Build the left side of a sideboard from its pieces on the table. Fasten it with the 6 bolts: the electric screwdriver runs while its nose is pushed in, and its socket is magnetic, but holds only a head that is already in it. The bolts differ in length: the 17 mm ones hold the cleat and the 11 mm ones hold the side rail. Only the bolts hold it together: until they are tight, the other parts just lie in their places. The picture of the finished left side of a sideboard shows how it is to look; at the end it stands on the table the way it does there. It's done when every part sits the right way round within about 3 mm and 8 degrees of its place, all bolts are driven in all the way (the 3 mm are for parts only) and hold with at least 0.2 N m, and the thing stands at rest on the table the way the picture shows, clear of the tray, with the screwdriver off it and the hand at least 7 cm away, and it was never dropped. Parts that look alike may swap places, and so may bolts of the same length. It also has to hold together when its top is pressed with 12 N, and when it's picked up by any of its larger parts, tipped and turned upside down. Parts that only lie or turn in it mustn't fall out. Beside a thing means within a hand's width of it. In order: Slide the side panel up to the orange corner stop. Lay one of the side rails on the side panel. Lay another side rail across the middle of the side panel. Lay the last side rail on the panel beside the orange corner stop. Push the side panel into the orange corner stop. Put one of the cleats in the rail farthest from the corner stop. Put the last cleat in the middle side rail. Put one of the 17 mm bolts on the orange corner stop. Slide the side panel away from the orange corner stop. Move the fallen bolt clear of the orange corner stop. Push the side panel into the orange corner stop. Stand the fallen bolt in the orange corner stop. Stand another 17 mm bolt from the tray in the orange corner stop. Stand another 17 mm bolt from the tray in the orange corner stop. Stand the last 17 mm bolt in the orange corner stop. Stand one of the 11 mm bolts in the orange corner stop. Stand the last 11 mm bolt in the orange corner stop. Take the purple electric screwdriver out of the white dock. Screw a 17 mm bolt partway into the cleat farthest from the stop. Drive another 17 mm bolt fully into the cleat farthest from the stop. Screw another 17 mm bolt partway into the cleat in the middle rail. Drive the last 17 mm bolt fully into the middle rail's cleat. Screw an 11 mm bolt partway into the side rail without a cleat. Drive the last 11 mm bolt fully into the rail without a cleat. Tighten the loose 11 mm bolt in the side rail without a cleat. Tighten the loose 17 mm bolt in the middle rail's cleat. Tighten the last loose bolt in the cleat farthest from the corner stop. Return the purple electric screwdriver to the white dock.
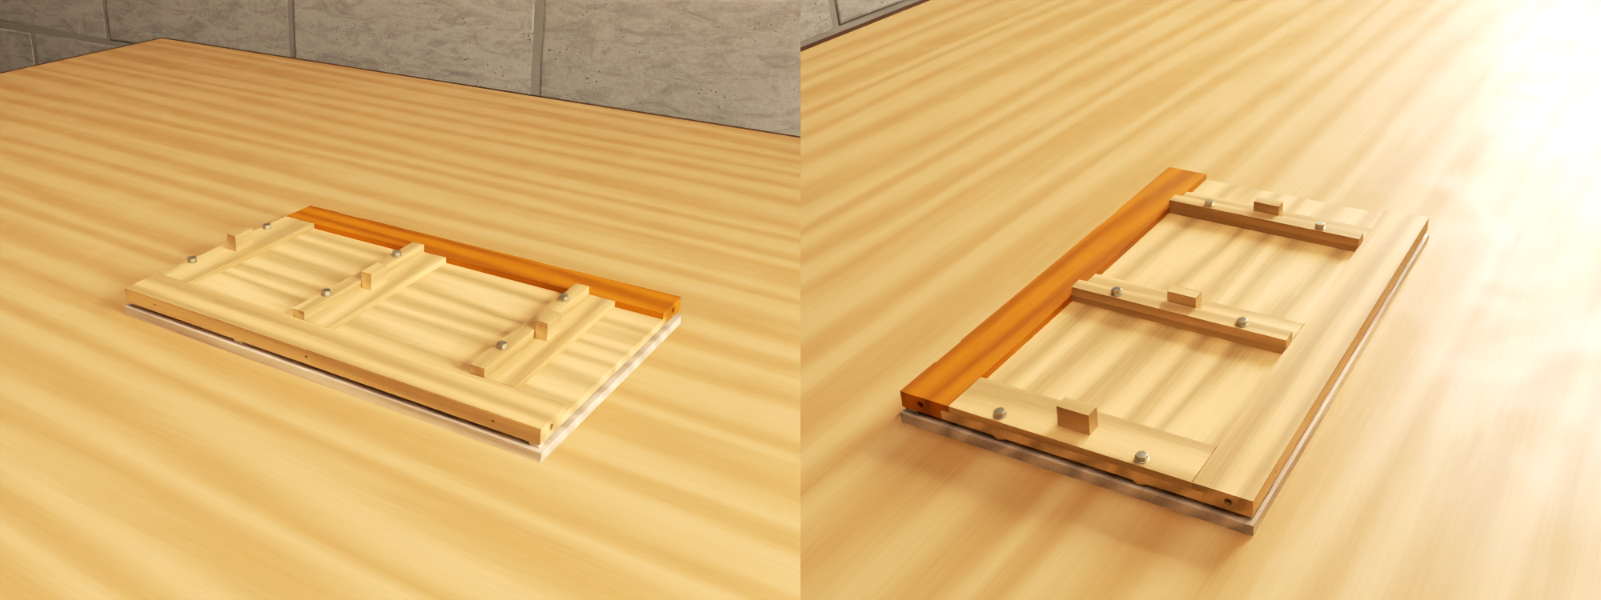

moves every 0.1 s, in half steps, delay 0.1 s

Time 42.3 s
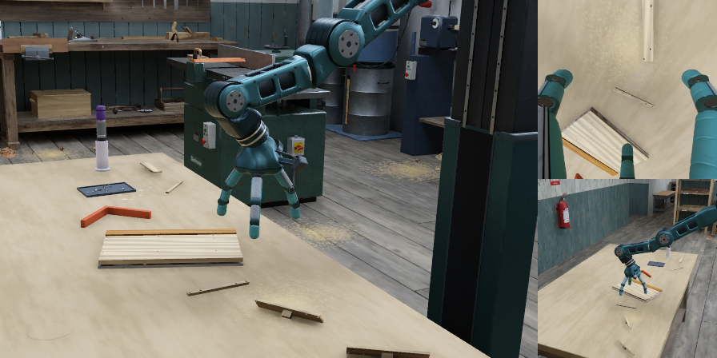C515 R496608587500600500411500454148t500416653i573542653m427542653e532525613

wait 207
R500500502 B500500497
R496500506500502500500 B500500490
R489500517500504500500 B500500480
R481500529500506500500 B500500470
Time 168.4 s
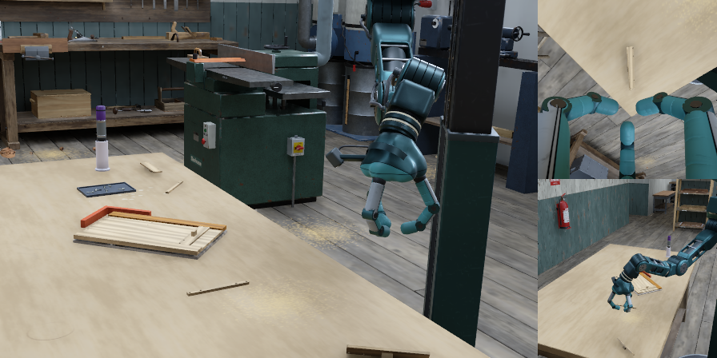C515 R550592523503600498565500576026t500479637i518510636m481511636e564552601

hold
hold
R500500500
hold
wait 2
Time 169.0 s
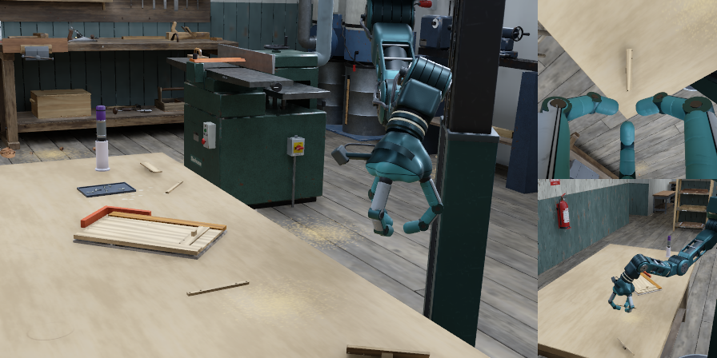C515 R551592523500600500562500579026t500479637i518510636m481511636e565552601

R500506500
R500518500e500520502
R500532500e500536500
R500544500e500548500
R500552500e500554500
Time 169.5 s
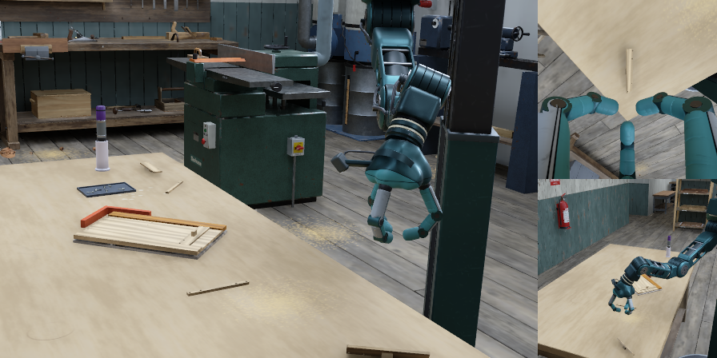C515 R551596523500600500562500579026t500479637i518510636m481511636e565556601

R500562500e500564502
R500568500e500572500
R500570500e500576498
R500568500e500580496
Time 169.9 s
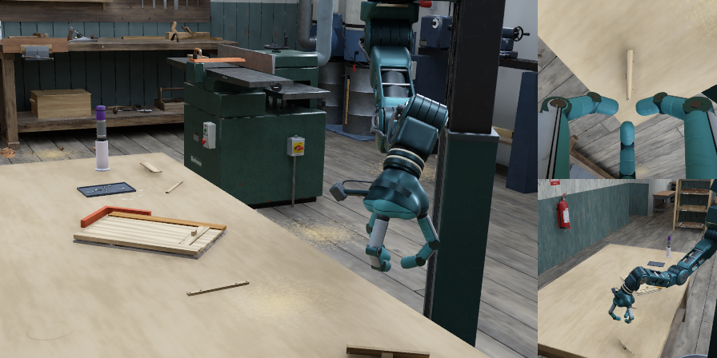C515 R551608523500600499562500579026t500479637i518510636m481511636e565567601

R500562500e500580494
R500554498e500576490
R500542498e499568488
R500530498502500500500e499556488
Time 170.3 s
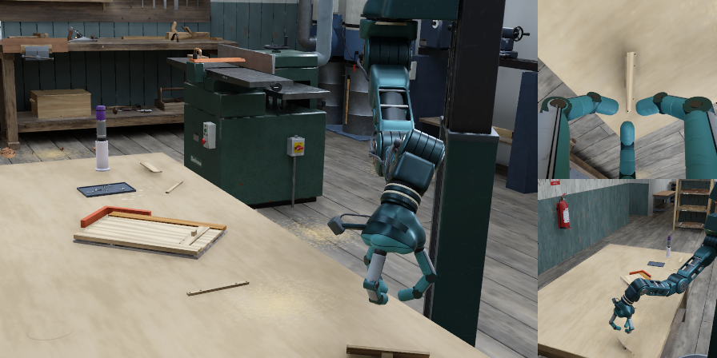C515 R551622523500600499561501579026t500479637i518510636m481511636e565579602

R500516498e499540488
Re500524490
hold
hold
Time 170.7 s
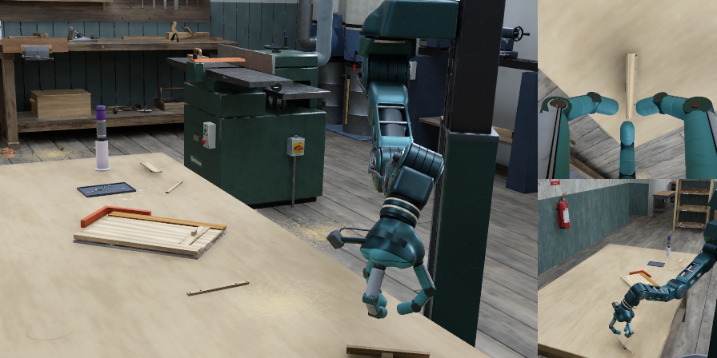C515 R551626523500600500562500579026t500479637i518510636m481511636e565586601

hold
R500502502
hold
hold
hold
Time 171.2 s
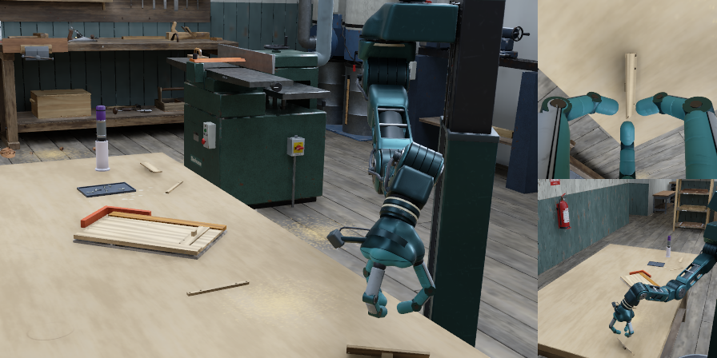C515 R551626523500600500561500579026t500479637i518510636m481511636e565586601

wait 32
Rt500498499i502501500m498501500
R500500500500504500500
R502500502500510500500t500497500i503502500m498501500
R504496504502516498500t500493500i506504500m494503500
R506492504502524498500t500497500i503502500m498501500
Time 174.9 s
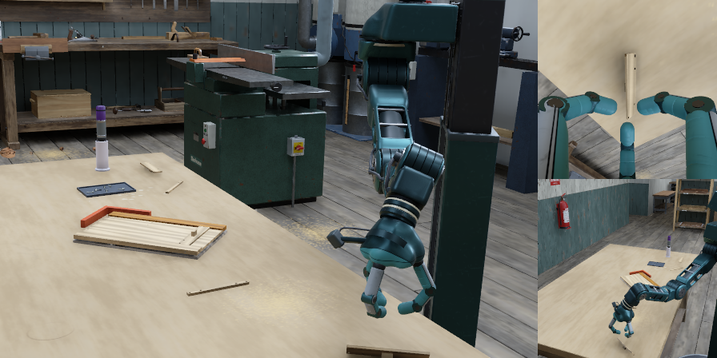C515 R551626523500600500564500577030t500477636i520511636m480512636e565586601

R506488504502530498500t500493500i506504500m494504500
R506490506502534500500t500499500i502501500m498501500
R504492504500536500500t500494502i506503503m494503503
R502498504500536502500
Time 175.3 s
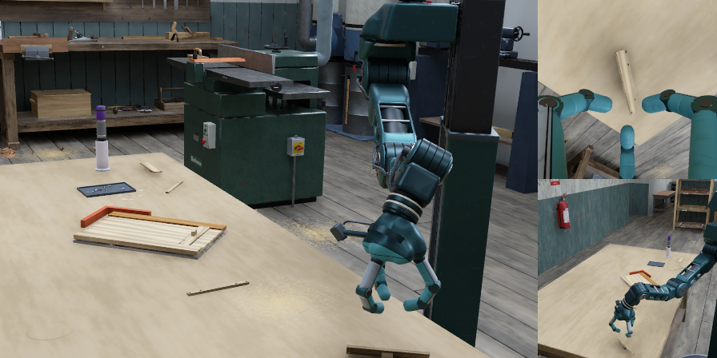C515 R552624524502600501578498562042t500470636i525515636m475515637e567582599

R500500504500532502500t500493508i509505510m492505510
R500504502500526502500t500488514i510506513m490506513
R500504502498518502500t500487513i510506511m490506511
R500502502498512502500i507504506m493504506
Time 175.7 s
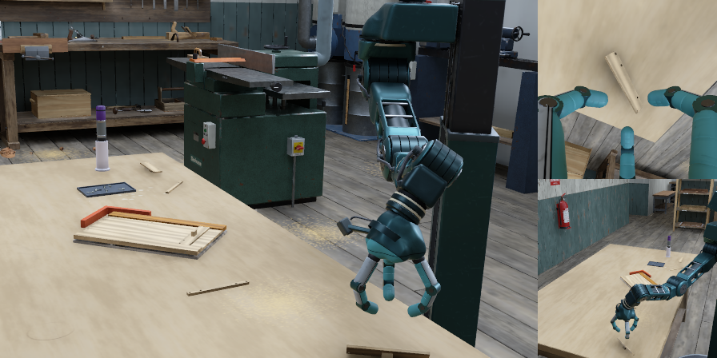C515 R552624525501600500591499543061t500462645i534520646m466520646e568578597

Rt500496502m496502502
R502500500
hold
Rt500499500
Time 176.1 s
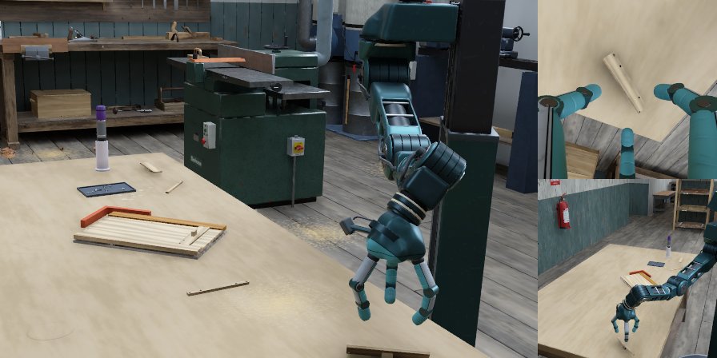C515 R553625525500600499593500538078t500453653i541524652m459524652e569578597

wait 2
R498510500
R500524500e500520500
R500538500e500538500
R500540500e500544498
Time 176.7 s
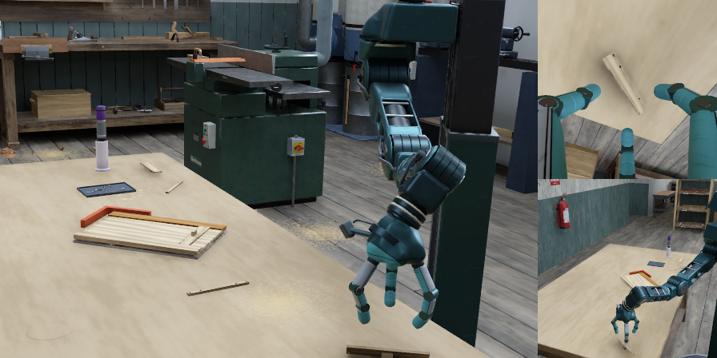C515 R553627525500600499593500538079t500452653i541524652m459524652e569579597

R500528500
R500512500
hold
hold
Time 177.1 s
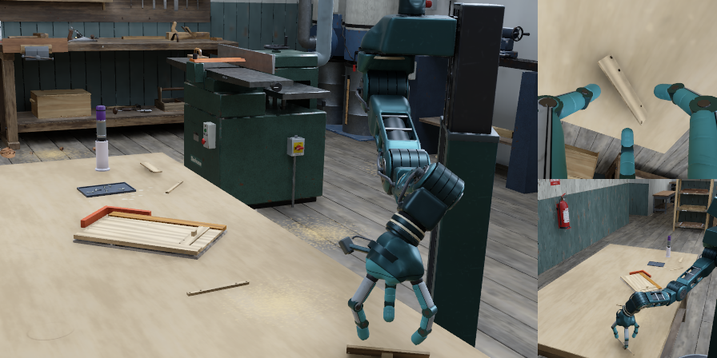C515 R553633525500600499593500538079t500452653i541524652m459524652e569585597

hold
hold
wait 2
R500506502
R500514500
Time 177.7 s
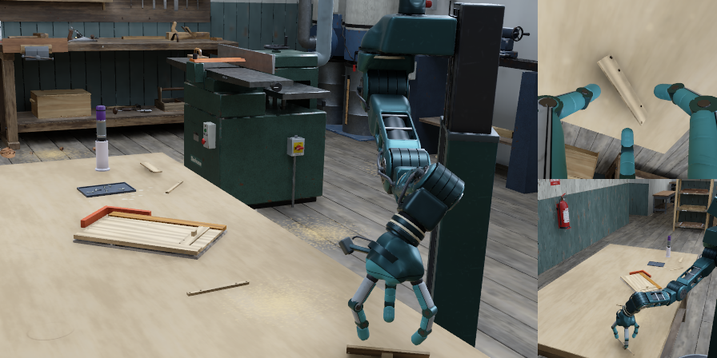C515 R553633525500600499593500538079t500452653i541524652m459524652e569585597

R500522500
R500528500
R500532502500502500500
R500530502
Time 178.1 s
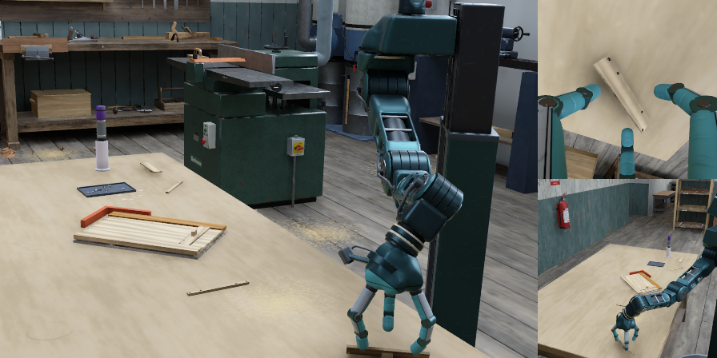C515 R553638525500600500593500538079t500452653i541524652m459524652e569586598

R500522506
R500514510
R503504514
R503496516
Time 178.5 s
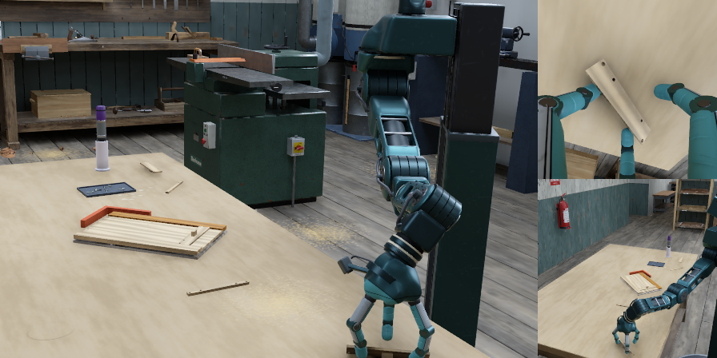C515 R553643526500600499593500537079t500452653i541524652m459524652e569589599

R503490516
R503490516
R503490516
R501492520502500500500
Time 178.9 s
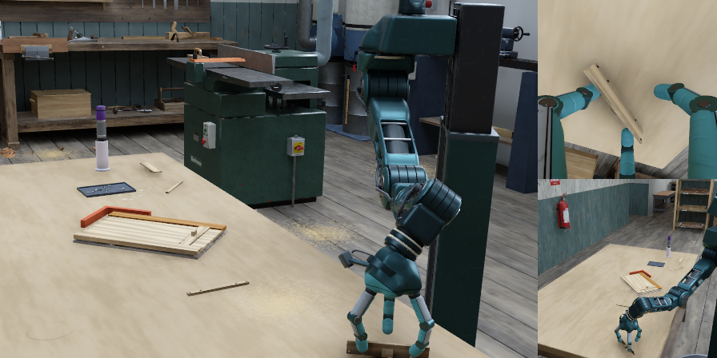C515 R553641530500600499593500537079t500452653i541524652m459524652e569595601

R501496520
R503496520
R503490518
R501480514t500503500i498499500m502499500
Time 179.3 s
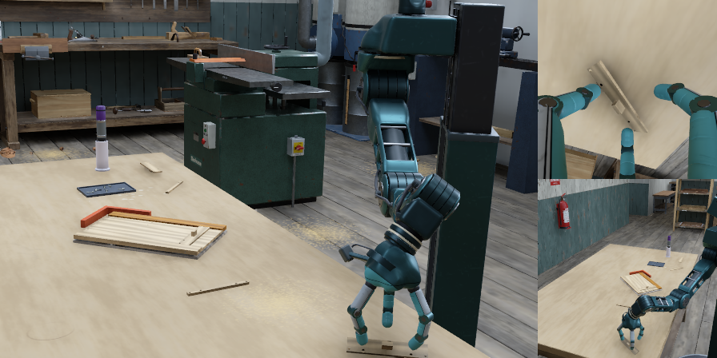C515 R554640534500600500593500537079t500452653i541524652m459524652e569599604

R494470506t500508494i493496494m507496494
R490462500t500512489i490494489m510494489
R484464495t500512486i489494486m511494486
R482476493t500512489i490494489m510494489
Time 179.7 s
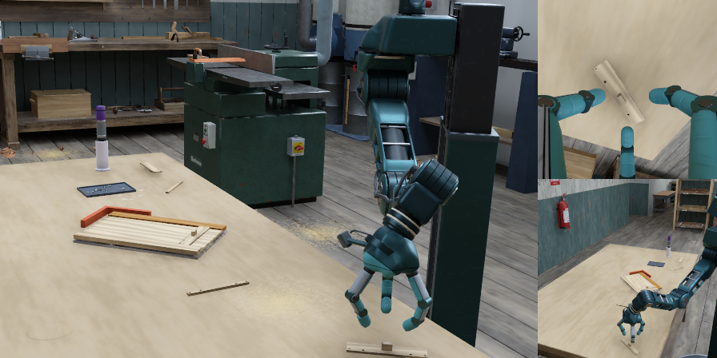C515 R552633535500600500593500537058t500462645i532519644m467519645e569599604

R486486495i491495494m509495494
R494496498t500505498i491495498m509495498
Ri495497500m505497500
Rt500502500i496498500m504497500
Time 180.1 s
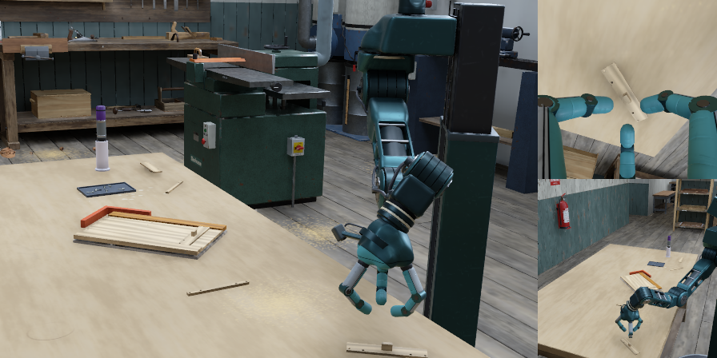C515 R550631534500600500593500537035t500473637i522513636m478513637e567596602

Rt500505500i498499500
Rt500503499m501499499
Rt500505498i496497497m504498497
Rt500507496i491495494m509495494
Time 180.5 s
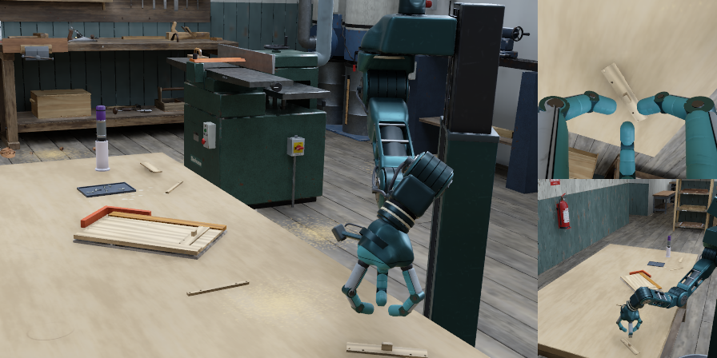C515 R550631534500600500593500537028t500476636i519511636m481511636e567596602

Rt500508496i489494493m511494493
Ri492496496m508496496
Rt500497504i506504505m494504505
Rt500495504
